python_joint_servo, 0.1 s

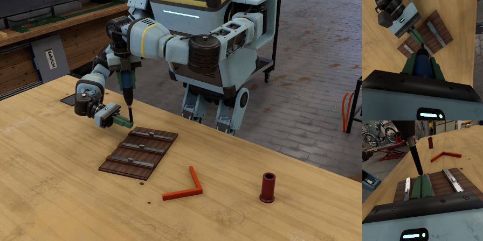R joints 50 27 -48 78 -61 70 -90, 428 -30 106, -25 94 -23, 97 26 0, 2. L joints 103 9 -81 95 87 -99 -39, 424 -23 266, -1 1 -100, -82 57 1, 35. Torso joints 472. Base. Camera 1262 930 836, -66 -56 -50, -63 78 -3
right.servo_j([0.871, 0.465, -0.845, 1.367, -1.073, 1.223, -1.578])
right.gripper.move(0.002)
left.servo_j([1.804, 0.161, -1.419, 1.663, 1.512, -1.725, -0.686])
left.gripper.move(0.035)
torso.move(0.472)
base.move(0.000, 0.000, 0.000)

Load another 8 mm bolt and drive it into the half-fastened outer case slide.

right.servo_j([0.868, 0.470, -0.843, 1.372, -1.069, 1.226, -1.579])
right.gripper.move(0.000)
left.servo_j([1.802, 0.164, -1.418, 1.667, 1.508, -1.720, -0.685])
left.gripper.move(0.000)
